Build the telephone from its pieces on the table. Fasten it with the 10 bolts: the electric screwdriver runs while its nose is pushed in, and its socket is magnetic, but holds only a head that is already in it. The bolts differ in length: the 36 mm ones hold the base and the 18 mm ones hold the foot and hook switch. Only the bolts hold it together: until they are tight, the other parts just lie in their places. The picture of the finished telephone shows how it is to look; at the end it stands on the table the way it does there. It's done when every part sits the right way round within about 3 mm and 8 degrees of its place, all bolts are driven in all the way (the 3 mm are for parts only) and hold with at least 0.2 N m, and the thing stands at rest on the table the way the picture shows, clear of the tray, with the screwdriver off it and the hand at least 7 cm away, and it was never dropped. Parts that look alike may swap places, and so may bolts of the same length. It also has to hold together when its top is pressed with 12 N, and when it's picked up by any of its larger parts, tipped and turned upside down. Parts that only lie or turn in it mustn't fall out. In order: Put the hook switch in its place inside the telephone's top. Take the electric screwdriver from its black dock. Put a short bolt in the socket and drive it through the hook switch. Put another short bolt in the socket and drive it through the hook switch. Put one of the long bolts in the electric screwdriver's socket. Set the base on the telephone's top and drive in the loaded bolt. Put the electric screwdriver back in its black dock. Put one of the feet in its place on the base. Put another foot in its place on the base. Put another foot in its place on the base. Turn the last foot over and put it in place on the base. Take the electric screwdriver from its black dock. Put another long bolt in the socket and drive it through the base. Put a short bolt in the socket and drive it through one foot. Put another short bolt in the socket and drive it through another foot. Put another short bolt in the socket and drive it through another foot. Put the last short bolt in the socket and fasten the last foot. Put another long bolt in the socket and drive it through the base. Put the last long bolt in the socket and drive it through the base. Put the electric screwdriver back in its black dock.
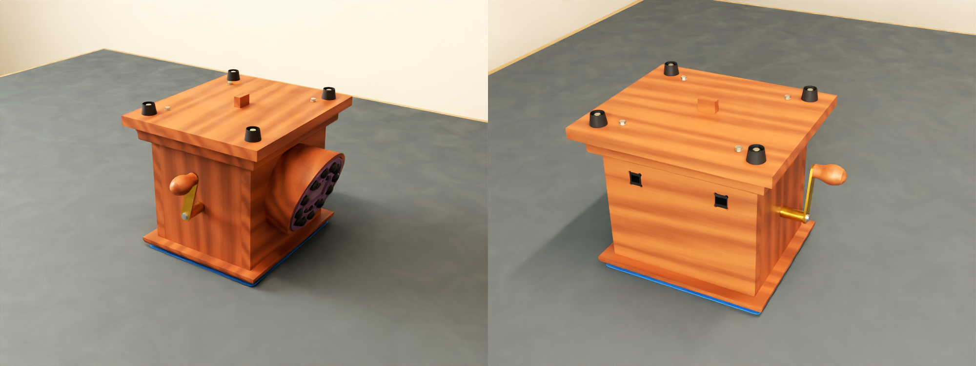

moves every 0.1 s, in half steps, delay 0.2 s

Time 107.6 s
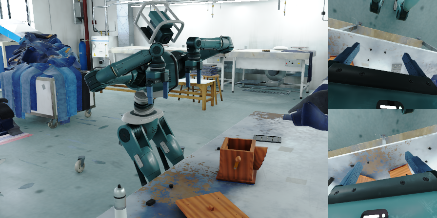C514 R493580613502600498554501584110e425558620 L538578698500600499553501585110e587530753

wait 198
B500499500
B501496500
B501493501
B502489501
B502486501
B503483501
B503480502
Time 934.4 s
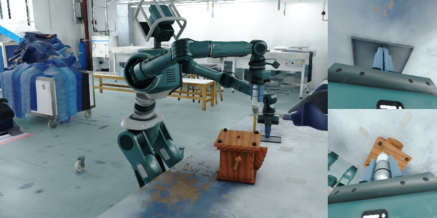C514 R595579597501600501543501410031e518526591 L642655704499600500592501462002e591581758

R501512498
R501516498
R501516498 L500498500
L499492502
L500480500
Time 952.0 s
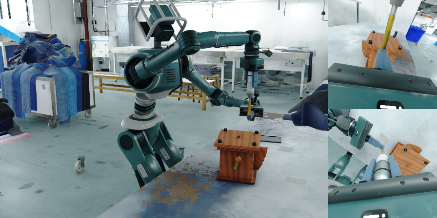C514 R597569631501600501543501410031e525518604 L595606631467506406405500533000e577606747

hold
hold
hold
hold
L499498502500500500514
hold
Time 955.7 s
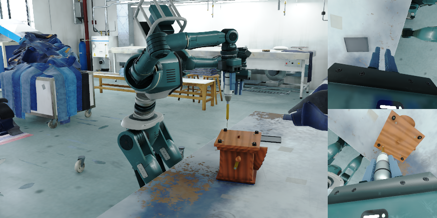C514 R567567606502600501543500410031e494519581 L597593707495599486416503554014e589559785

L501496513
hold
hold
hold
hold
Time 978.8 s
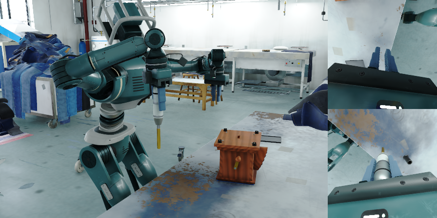C514 R494565510502600501543501410031e423536516 L561591658501600500418501557014e553557728

R457508405e487508501
R456508399
R459506399
R461506403
R462506408
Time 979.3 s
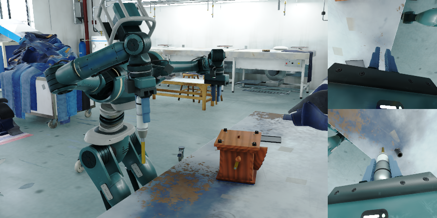C514 R483567485502600502543501409031e419540516 L561591658501600500418501557014e553557728

R463506411
R465512415
R472522429e527486499
R479532445
R485542464
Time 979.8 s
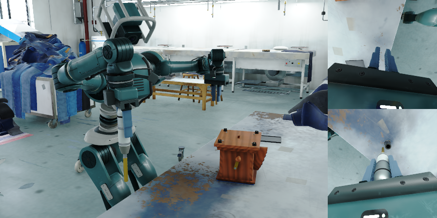C514 R473570461501600502542501409031e424538516 L561591658501600500418501557014e553557728

R493550478
R497548491
R499538497
R502524501
R501514503
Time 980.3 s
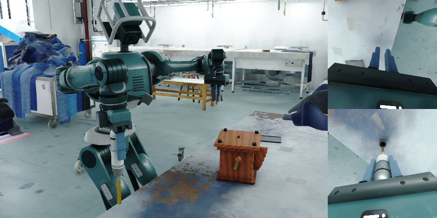C514 R470582454501600501543500410031e426540515 L561591657501600500418501557014e553557728

hold
hold
hold
hold
R500498500
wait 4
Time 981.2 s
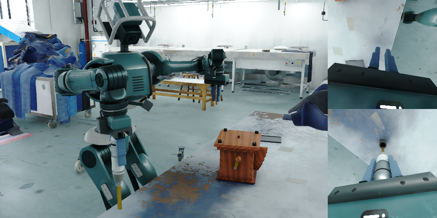C514 R470585454501600501543500410031e425542515 L561591658501600500418501557014e553557728

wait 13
R500500500
R500508500
R500522500
R500536500
R500550500
R500558500
R500564500
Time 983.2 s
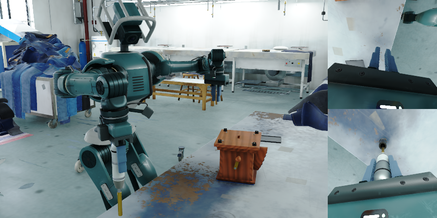C514 R470591454501600501543500410031e424543515 L561591658501600500418501557014e553557728

R502564501
R501566503
R498568503
R499562502
R500544500
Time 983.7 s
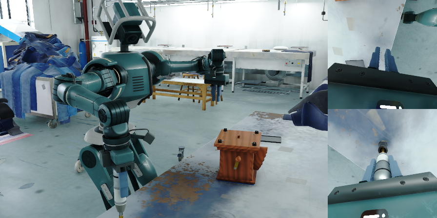C514 R470609455501600501543500410031e423548514 L561591658501600500418501557014e553557728

R502524501
hold
R500500500
hold
hold
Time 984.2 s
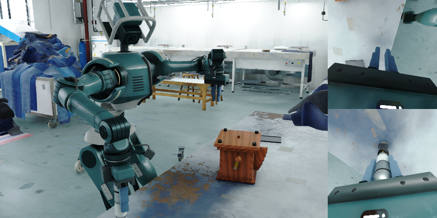C514 R470618455501600501543500410031e424551514 L561591658501600500418501557014e553557728

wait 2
R500502500
R500508500
R500510500
R498510499
R500510500
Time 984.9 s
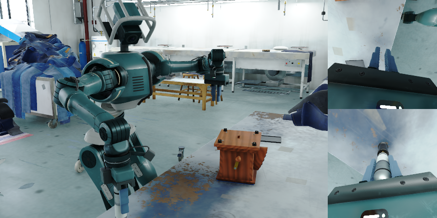C514 R470619455501600501543500410031e424551514 L561591658501600500418501557014e553557728

R500510500
R502510501
R500508500
R500498500
hold
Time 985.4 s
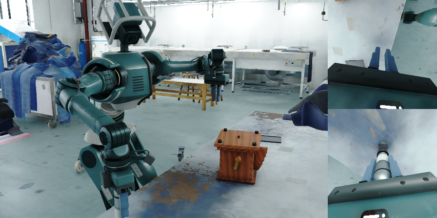C514 R470621454501600501543500410031e425551514 L561591658501600499418501557014e553557728

hold
hold
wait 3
R500500500500500500525
hold
hold
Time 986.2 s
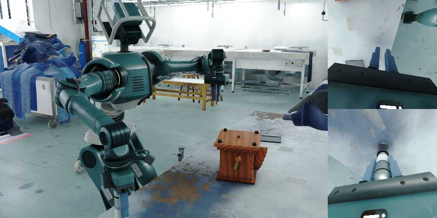C514 R470621454501600501543500410031e425551514 L561591658501600500418501557014e553557728

hold
hold
hold
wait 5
R500494500
R500484500
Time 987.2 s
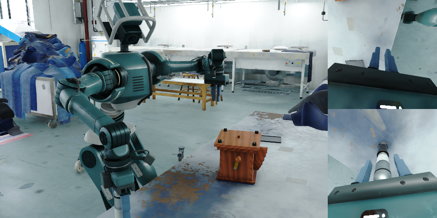C514 R470621454501600501543500410056e425552514 L561591658501600500418501557014e553557728

R500460500
R500436500
R499422502
R499416502
R499416502
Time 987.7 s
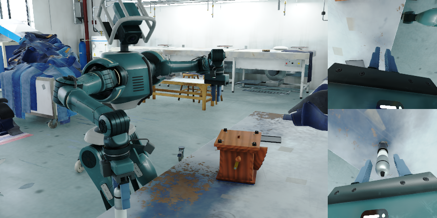C514 R470612454501600501543500410056e424550514 L561591658501600500418501557014e553557728

R500420500
R500436500
R500456500
R500478500
R500492500
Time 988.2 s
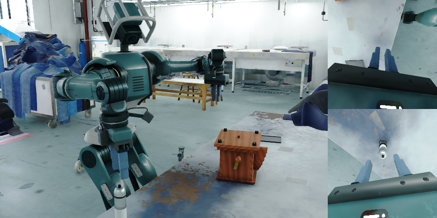C514 R470592455501600501543500410056e423546515 L561591658501600500418501557014e553557728

hold
hold
hold
hold
hold
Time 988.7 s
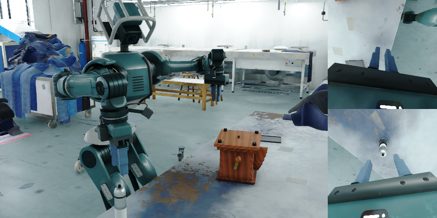C514 R470590455501600501543500410056e424545515 L561591658501600500418501557014e553557728

hold
hold
hold
hold
hold
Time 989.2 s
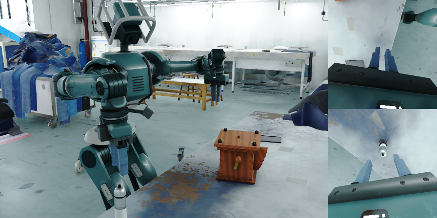C514 R470590455501600501543500410056e424545515 L561591658501600500418501557014e553557728

done
